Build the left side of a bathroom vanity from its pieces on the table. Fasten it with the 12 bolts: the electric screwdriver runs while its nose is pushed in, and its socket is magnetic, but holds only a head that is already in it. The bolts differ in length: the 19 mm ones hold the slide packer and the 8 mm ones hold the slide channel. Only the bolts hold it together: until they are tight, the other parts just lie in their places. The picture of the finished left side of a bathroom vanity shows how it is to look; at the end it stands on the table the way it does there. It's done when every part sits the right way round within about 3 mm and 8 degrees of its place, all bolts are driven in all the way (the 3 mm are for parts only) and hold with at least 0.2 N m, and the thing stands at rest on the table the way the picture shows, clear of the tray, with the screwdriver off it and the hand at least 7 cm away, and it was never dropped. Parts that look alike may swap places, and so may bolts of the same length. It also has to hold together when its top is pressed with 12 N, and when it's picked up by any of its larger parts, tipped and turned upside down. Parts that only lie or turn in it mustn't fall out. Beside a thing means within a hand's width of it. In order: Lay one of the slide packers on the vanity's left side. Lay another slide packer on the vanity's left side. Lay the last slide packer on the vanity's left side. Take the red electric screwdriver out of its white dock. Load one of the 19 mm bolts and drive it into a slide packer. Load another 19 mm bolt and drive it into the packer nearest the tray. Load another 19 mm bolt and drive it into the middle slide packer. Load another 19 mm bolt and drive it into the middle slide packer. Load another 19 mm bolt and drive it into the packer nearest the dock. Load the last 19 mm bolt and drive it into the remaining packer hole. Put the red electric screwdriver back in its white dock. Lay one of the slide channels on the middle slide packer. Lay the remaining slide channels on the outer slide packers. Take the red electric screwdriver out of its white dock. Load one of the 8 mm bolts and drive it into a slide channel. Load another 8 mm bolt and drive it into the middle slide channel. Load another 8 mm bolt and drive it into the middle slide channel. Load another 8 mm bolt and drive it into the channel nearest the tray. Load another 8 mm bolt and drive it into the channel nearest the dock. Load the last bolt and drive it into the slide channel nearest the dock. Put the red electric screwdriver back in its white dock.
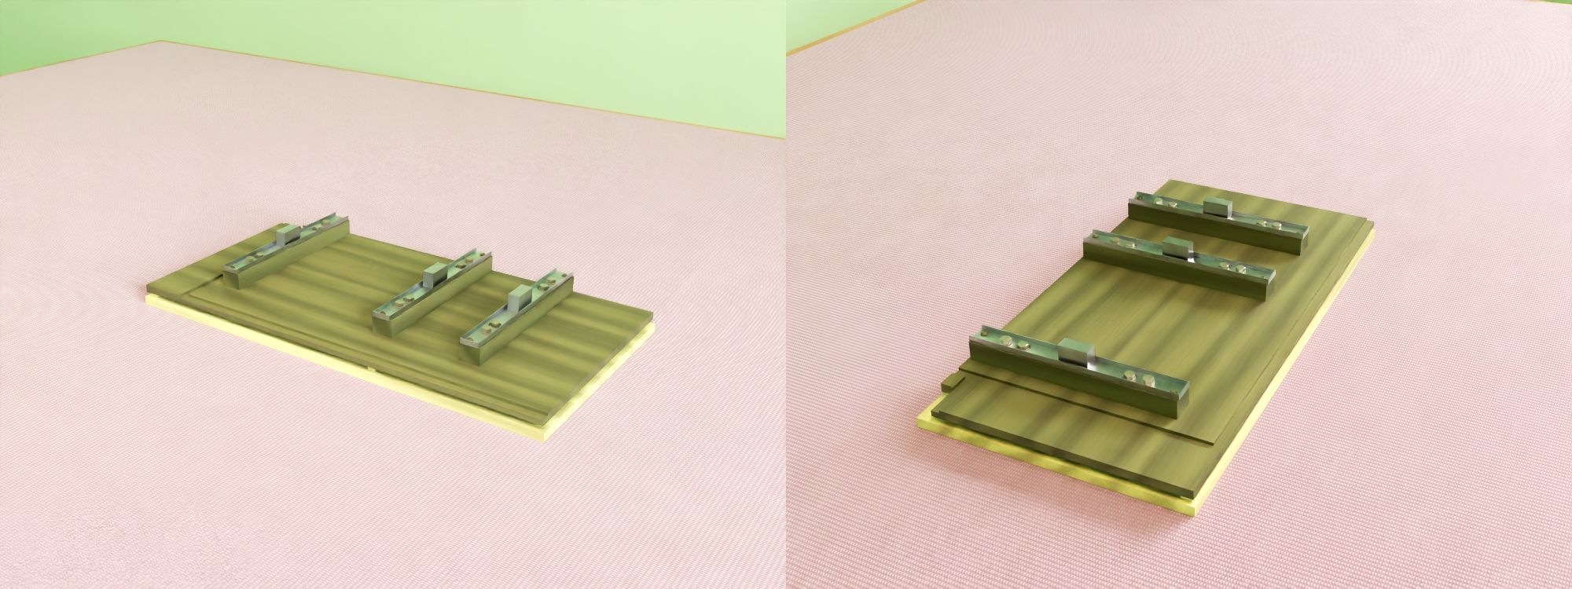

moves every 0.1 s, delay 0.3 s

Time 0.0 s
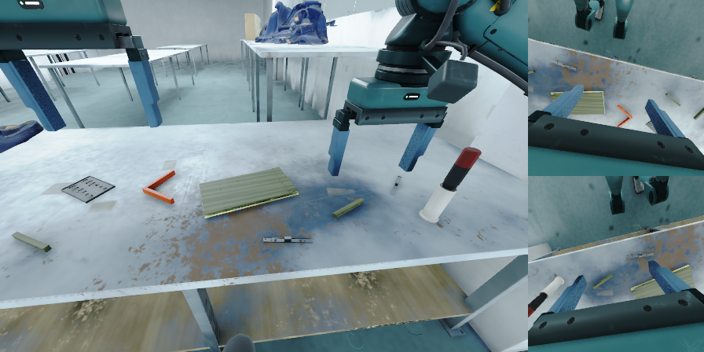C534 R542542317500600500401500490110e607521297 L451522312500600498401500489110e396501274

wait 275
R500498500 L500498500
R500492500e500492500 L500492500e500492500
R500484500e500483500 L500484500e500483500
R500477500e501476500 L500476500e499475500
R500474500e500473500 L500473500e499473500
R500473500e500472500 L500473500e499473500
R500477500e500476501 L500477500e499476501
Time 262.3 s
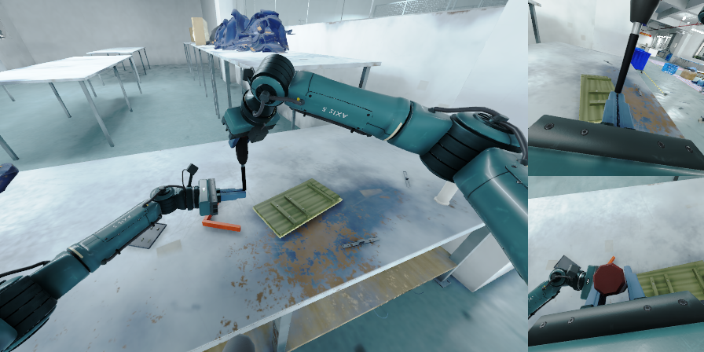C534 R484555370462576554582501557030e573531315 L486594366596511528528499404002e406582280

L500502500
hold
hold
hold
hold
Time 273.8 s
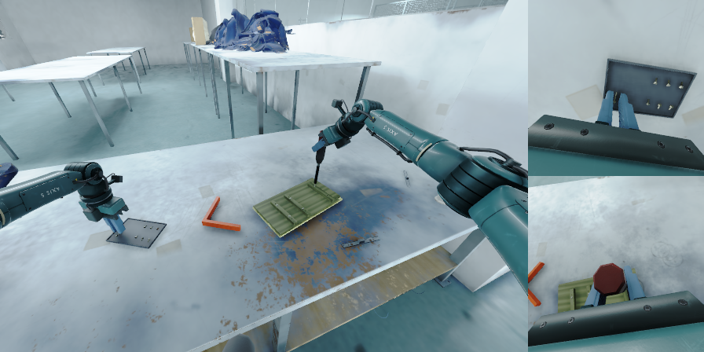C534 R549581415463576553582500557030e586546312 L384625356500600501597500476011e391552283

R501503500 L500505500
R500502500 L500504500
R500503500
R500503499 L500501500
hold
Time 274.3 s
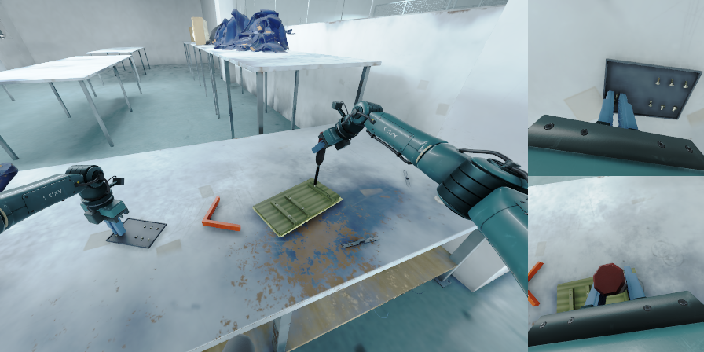C534 R549583415463576553582500557030e586547312 L384628355500600501596500473010e391553283

hold
R500502500500500500500
L500501499500500500491
hold
hold
hold
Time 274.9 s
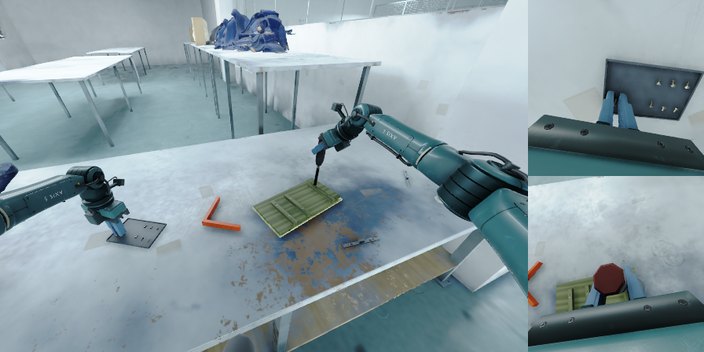C534 R549584415463576554582500557030e586548312 L384628355500600501596500473010e392553283

hold
hold
hold
hold
hold
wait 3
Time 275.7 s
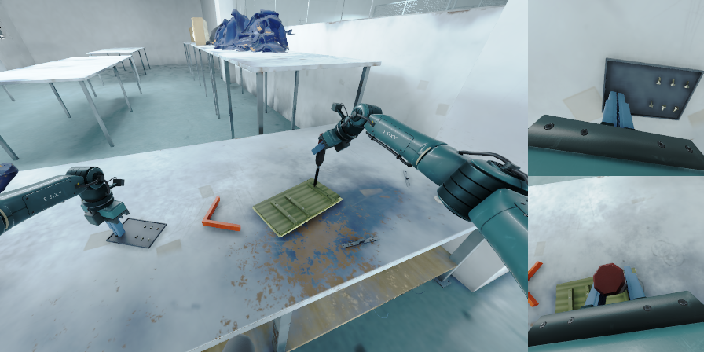C534 R549584415463576554582500557030e586548312 L384628355500600501596500473002e391553283

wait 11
R500500500
R500498500
hold
R499498500
R499499500
R499501500
hold
hold
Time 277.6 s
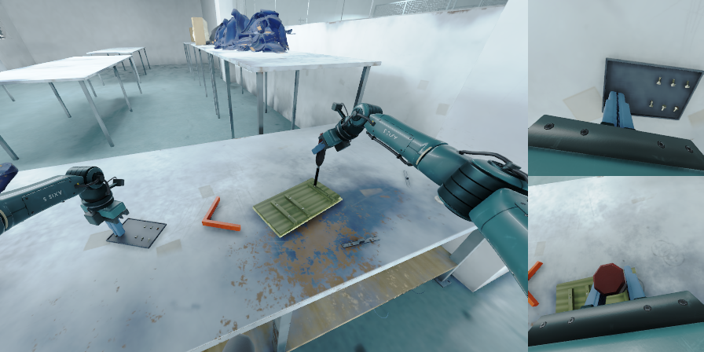C534 R549584415463576554582500557030e586548312 L384628355500600501596500473002e391553283

hold
hold
hold
hold
hold
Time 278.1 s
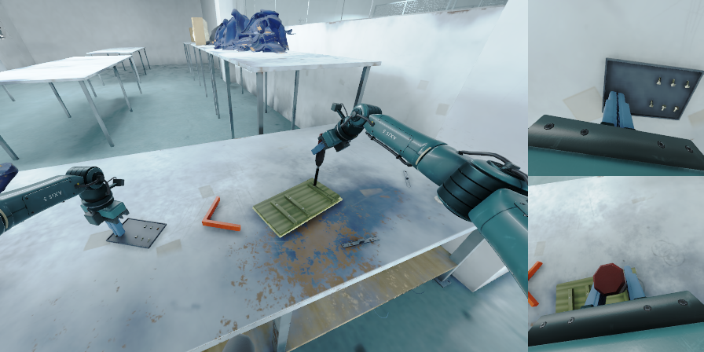C534 R549584415463576554582500557030e586548312 L384628355500600501596500473002e391553283

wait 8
R500502500 L500496501
R500504499 L501487501
R500506499 L509476502500496496500
R500508499 L522469502501489490500
R500508500 L536471503501483483500
L545481504502479478500
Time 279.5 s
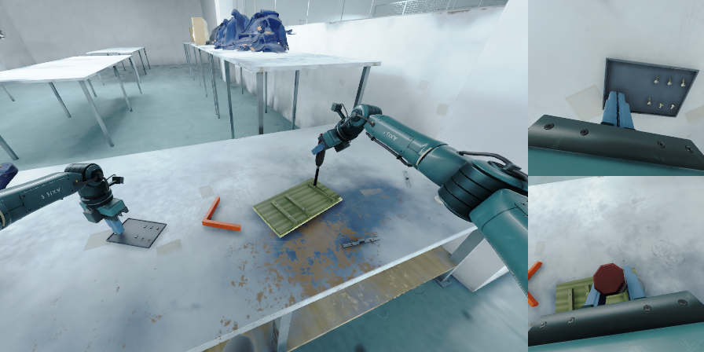C534 R549584415463576554582500557030e587548312 L385625355500600501596500474002e391552283

L551489506500476475500
L552492505496475474500
L554492505493475474500
L554493506492475474500
L553493505490476474500
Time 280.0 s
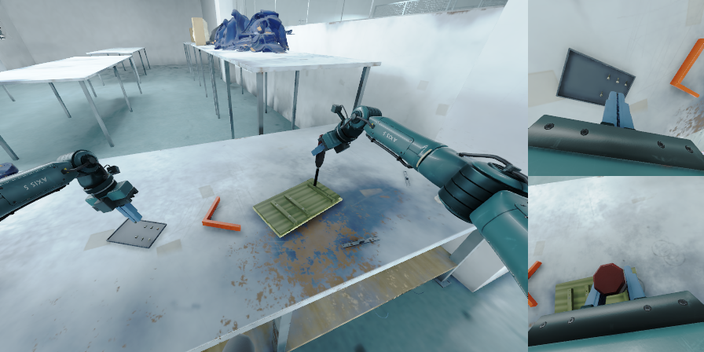C534 R549585415463575554582500557030e587549312 L405614357533594508594466507002e387550279

L551493504486477474500e504512500
L552492503484478474500
R500507500 L552491504483479474500
L552491504481480474500
L551490505478482474500
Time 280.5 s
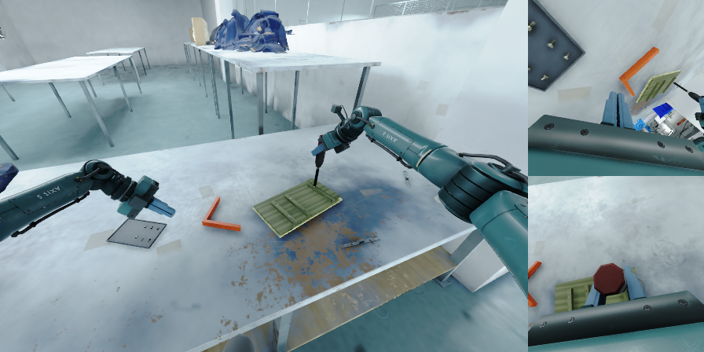C534 R549585415463575554582500557030e587549312 L433610360568572514557436552002e388557279

L550490505476483474500
L549489505475483474500
L547490505474485475500
L547491505473487476500
R500507501 L544492505475489478500
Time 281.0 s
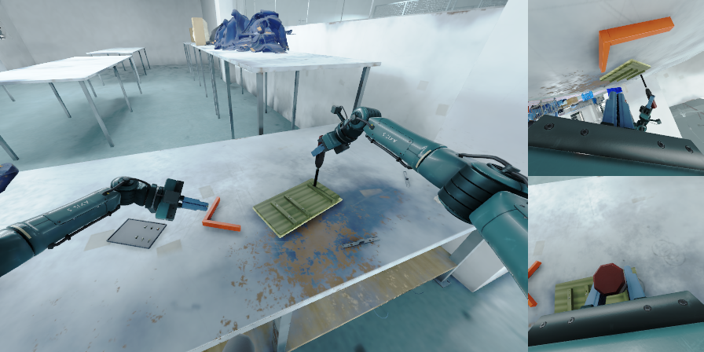C534 R549586415463575554582500557030e587549312 L460605362589541520504449586002e393566280

L538493504478491481500
L529493504485494486500
L521492504492497493500
L513492503497499497500
R499507500 L507494502
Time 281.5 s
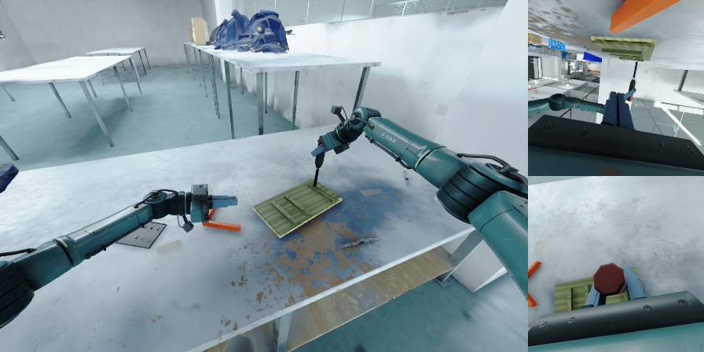C534 R549586415463576554582500557030e587549312 L482600364595514527474495596002e401575282

hold
hold
hold
hold
hold
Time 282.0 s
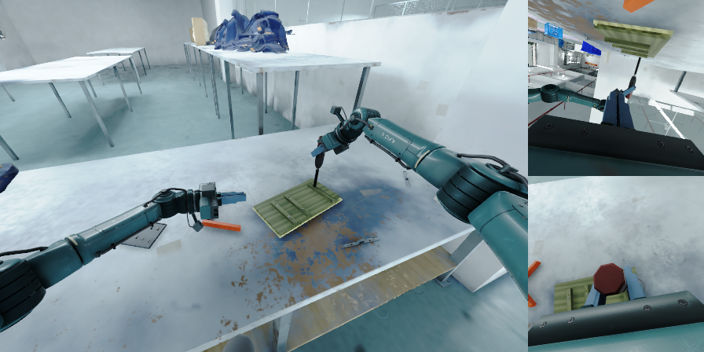C534 R549586415463576554582500557030e587549312 L487597365595511528472501596002e404575284

hold
hold
hold
hold
hold
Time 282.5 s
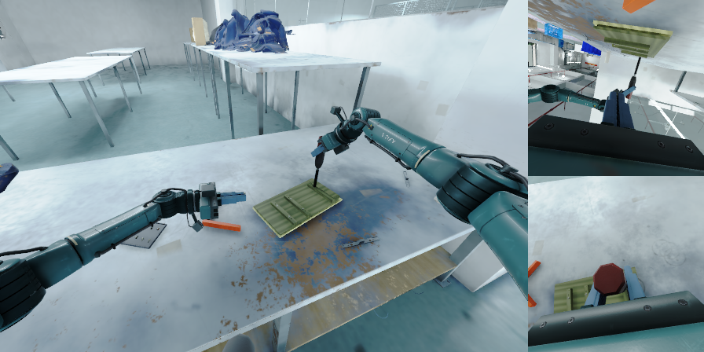C534 R549586415463576554582500557030e587549312 L487597365595511528472501596002e404575284

hold
hold
hold
R500506500
hold
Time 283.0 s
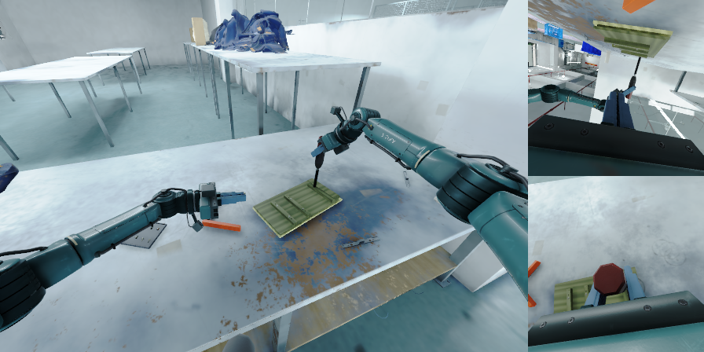C534 R549586415463576554582500557030e587549312 L486597365595511528472501596002e403575284

hold
R500506501
hold
hold
R500506500
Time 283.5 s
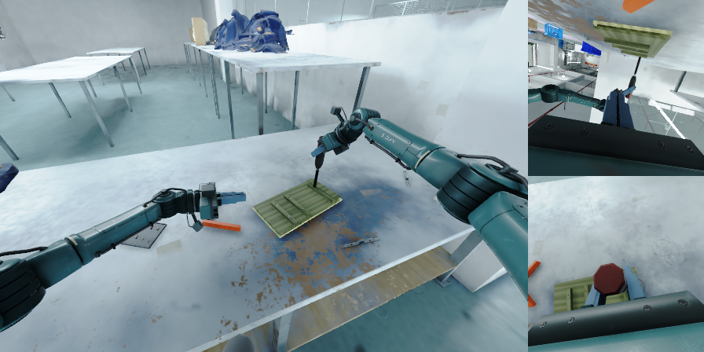C534 R549587415463576554582500557030e587549312 L486597365595511528472501596002e403575284

hold
R500507501
hold
hold
hold
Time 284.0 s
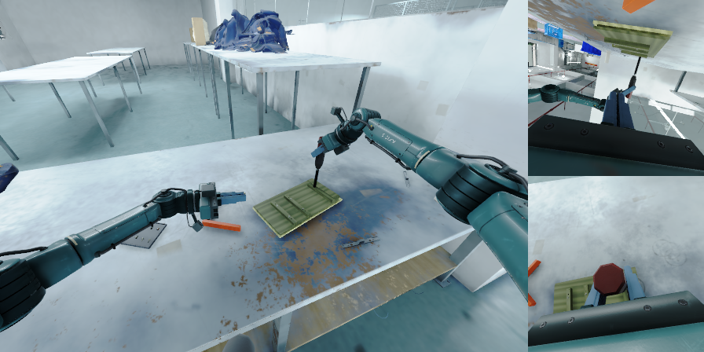C534 R549587415463576554582500557030e587549312 L486597365595511528472501596002e403575284

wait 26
R500505500
R501502498501500501500
R503499496503500503500
R508499490508500506500
R512499484513500509500
R515501480516500511500e547517466
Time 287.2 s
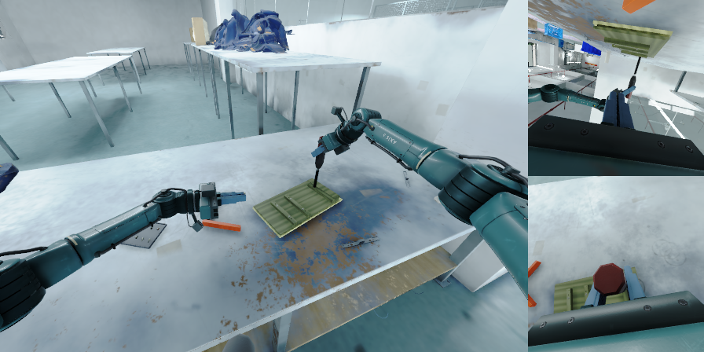C534 R549586414462575555582500557030e587549312 L487597365595511528472501596002e404575284

R515502479516500511500
R514504479516500511500
R514505480515500510500
R511502484511500507500
R507498490505500503500
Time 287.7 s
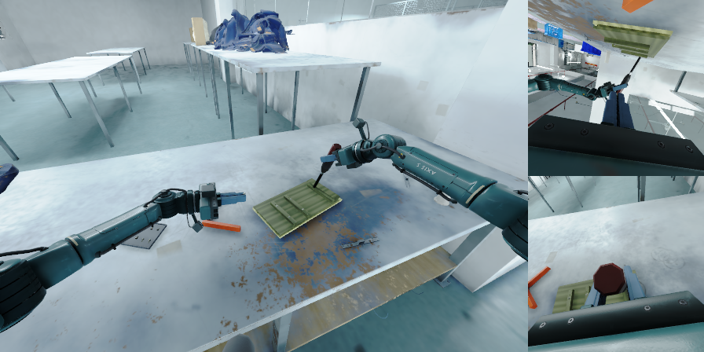C534 R556587405451551570582501557030e607557298 L486598365595511528472501596002e404576283

R503492495
R502487497499500500500
R499483496
R494482495499500499500
R481483492497500497500
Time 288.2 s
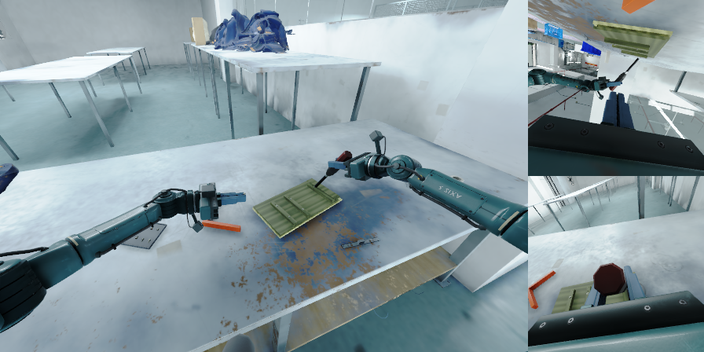C534 R560586399447537576582500557030e616562287 L486598365595511528472501596002e404576283

R467483489495500496500
R456483486493500496500 L500500500
R453483484493500495500
R452481483493500495500
R452479483492500495500
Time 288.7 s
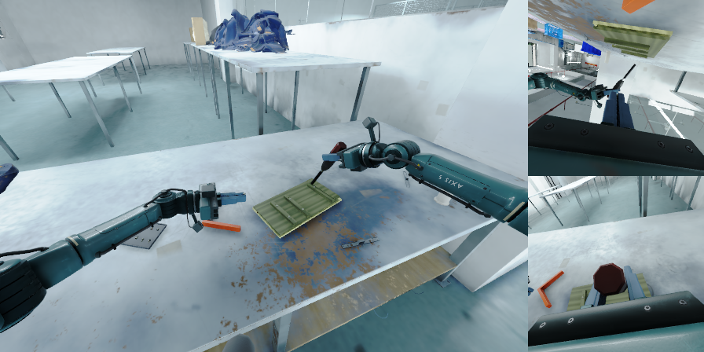C534 R550577395449544574582500557030e617556288 L486598365595511528472501596002e404576283

R452479483492500495500
R452481483493500495500e473485525
R452482483493500495500
R451481483493499495500
R452480484492499495500
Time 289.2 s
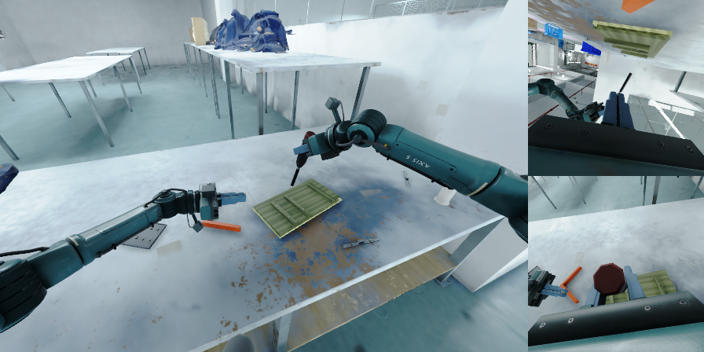C534 R526568386454559567582500557030e607551299 L487598365595511528472501596002e404576283

R453480485493500495500
R456481484493500496500
R460485484494500496500
R467491485496500497500
R473496486498500498500
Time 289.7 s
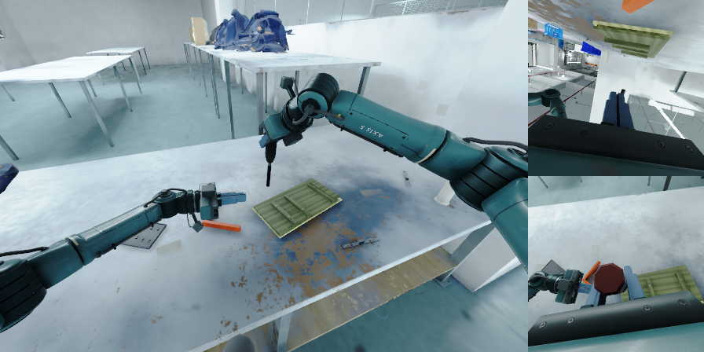C534 R501558378460571558582500557030e588542311 L487598365595511528472501596002e404576283

R482501489
R487502491
R492503494
R494502496
R498501498499500500500
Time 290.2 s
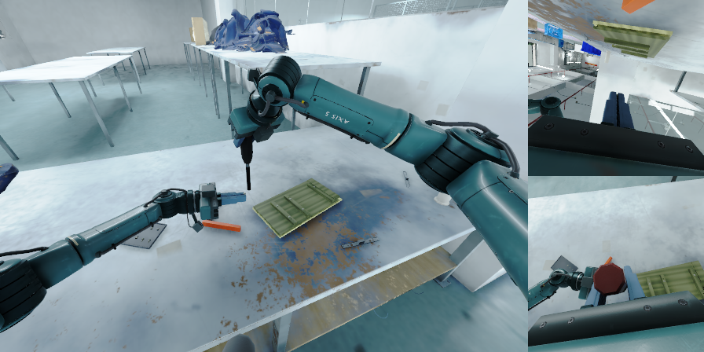C534 R486555371463575554582500557030e574537316 L487598365595511528472501596002e404576283

R499499499 L500499500
hold
hold
hold
hold
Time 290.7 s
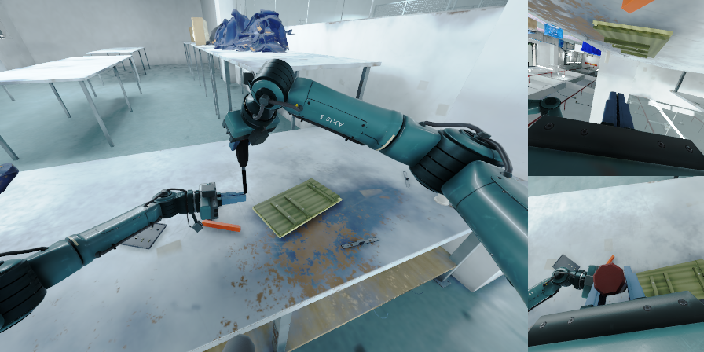C534 R484556370463576553582501557030e572537316 L487598365595511528472501596002e404576283

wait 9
L500500499500500500504
L501499498
L502499498
L501498499
L500496499
L500494500
L501493500
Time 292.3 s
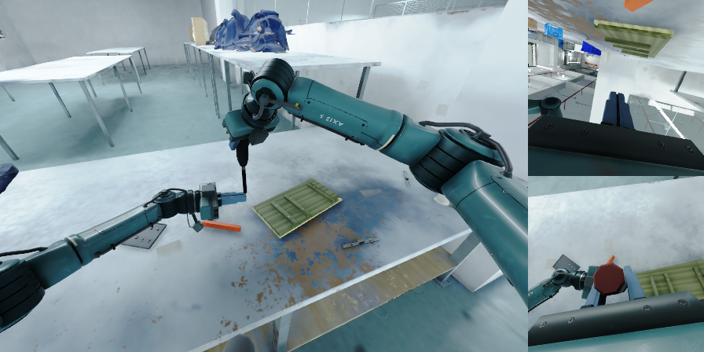C534 R484556370463576553582501557030e572537316 L487597365595511528472501596002e403576283

L501491500
L500490500
hold
hold
hold
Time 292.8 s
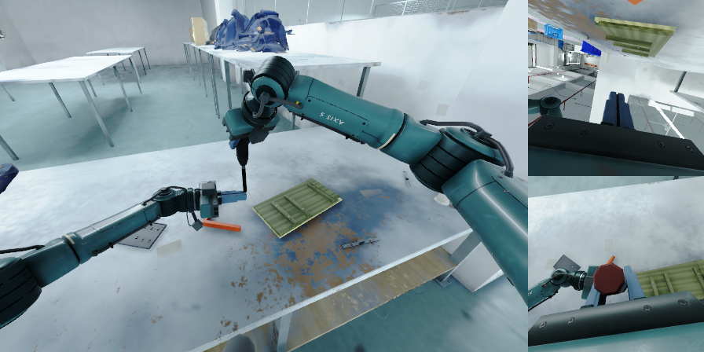C534 R484555369462576553582501557030e572537316 L487595365595512528472501596002e402574283

L501498500
L501500500
L500502500
hold
R500504500
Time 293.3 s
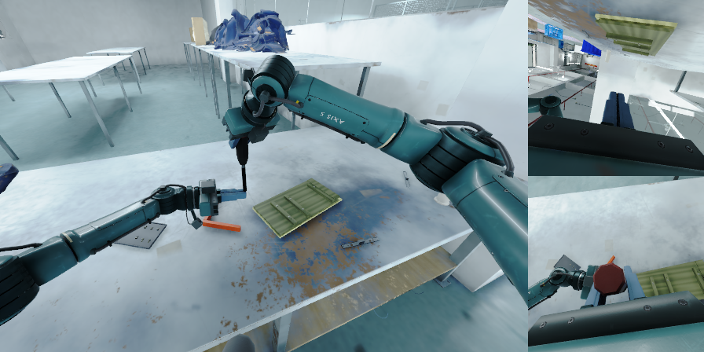C534 R484555369462576553582501557030e572536316 L487594365595512527472501596002e402574284

hold
hold
hold
hold
hold
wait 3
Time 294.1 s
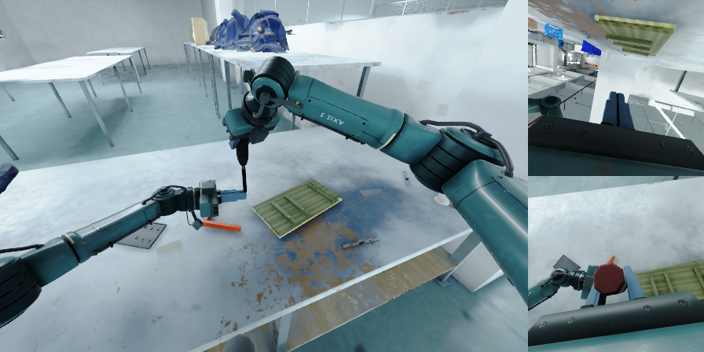C534 R484556370462576553582501557030e572537316 L487595365595512528472501596002e402574283

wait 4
L500500500500500500514
L501501500500500500508
L501502500
L499503500
R501499500 L497502499500500500497
R507500503 L492502497
R517502507 L484504494500500502521
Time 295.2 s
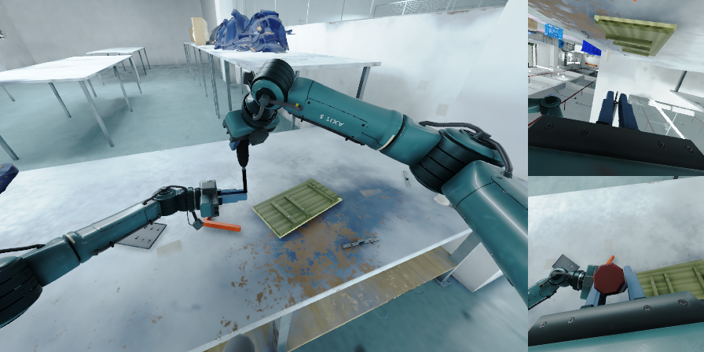C534 R484557370463576553582500557030e572537316 L487595365595512527472501596010e403574284

R531506513 L473505487500501507500
R539508516 L465504480499503513500
R543509518 L463502473499505521500
R547509520 L462501468499507526500
R549510520e531505487 L461500467498507529500
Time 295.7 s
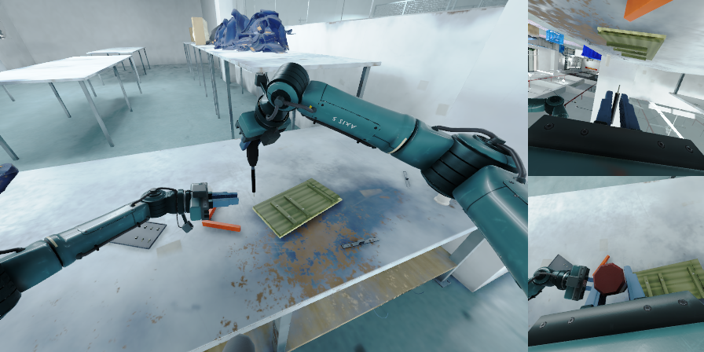C534 R492558373463576553582500557030e577539315 L479597361595518527473499596019e398573281

R549511520 L461501469498507529500
R550512520 L461500469498507529500
R549513519 L461500468498507529500
R548511519 L460498468498507530500
R548510519 L460498468498508530500
